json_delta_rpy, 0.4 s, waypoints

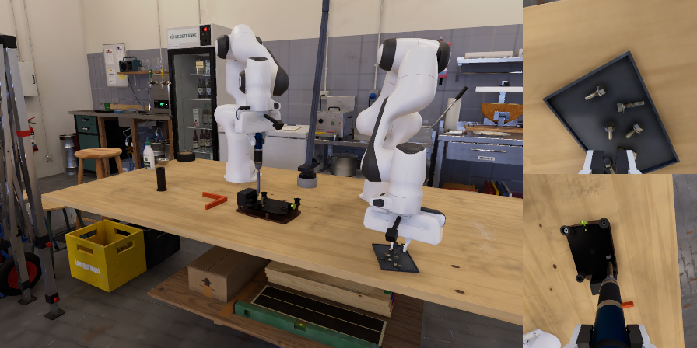R 473 -21 1045, 0 0 -100, 97 -26 0, 30. L 575 484 801, 0 0 -100, -15 -99 0, 10. Camera 1516 540 1229, -86 -45 -25, -47 88 0

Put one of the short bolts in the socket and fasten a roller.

{"right": {"position": {"x": 0.1, "y": -0.1, "z": -0.1}, "rotation": {"roll": -0.1, "pitch": 0.0, "yaw": 0.1}, "grip": 0.00}, "left": {"position": {"x": 0.2, "y": 0.2, "z": -3.4}, "rotation": {"roll": -0.1, "pitch": -0.3, "yaw": 0.3}}}
